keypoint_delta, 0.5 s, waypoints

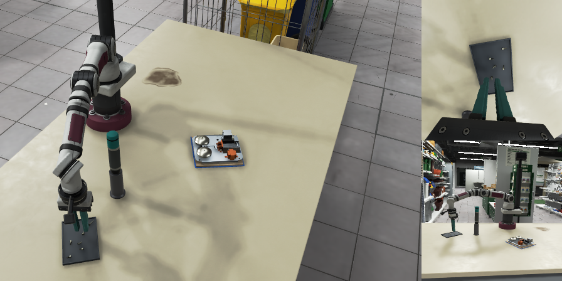R -286 1016 816, 0 100 9, -100 0 0, 13. Camera 1820, 4 64 77, 100 -7 0

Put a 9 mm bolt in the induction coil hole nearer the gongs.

R500530498500500499500499498
